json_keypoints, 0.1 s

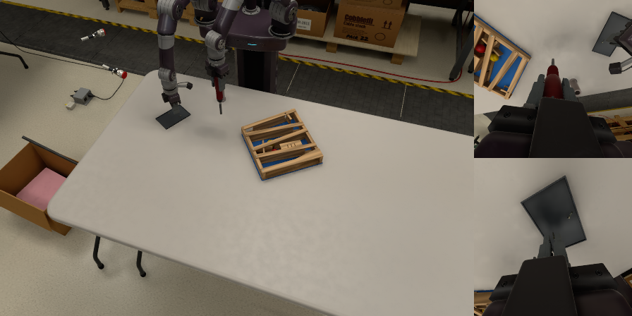R 453 -227 55, 0 0 -100, -73 -68 0, 9. L 447 8 261, 2 -2 -100, -43 -90 1, 34. Base. Camera 1620 533 1372, -58 -23 -78, -32 95 -4
{"right": {"points": [453.8, -227.9, 175.0, 464.0, -217.4, 55.0, 442.7, -237.3, 55.0]}, "left": {"points": [444.9, 10.4, 381.3, 435.5, -16.3, 261.6, 458.6, 32.6, 261.1]}, "base": [0.0, 0.0, 0.000]}

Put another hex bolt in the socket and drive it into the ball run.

{"right": {"points": [453.4, -227.9, 175.1, 464.0, -217.4, 55.1, 442.3, -237.5, 55.1]}, "left": {"points": [444.4, 10.3, 382.3, 437.2, -12.1, 262.6, 456.3, 28.2, 262.2]}, "base": [0.1, 0.1, 0.000]}
